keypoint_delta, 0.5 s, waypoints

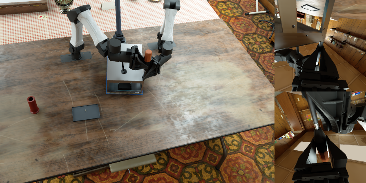R 145 1066 1043, 100 1 -2, 2 2 100, 36. L 146 1169 1045, -70 10 -70, 71 0 -71, 10. Camera 2071, 7 78 63, 100 -9 0

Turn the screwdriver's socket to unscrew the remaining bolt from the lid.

R500500500499500511499500491 L500500500492500507507500493
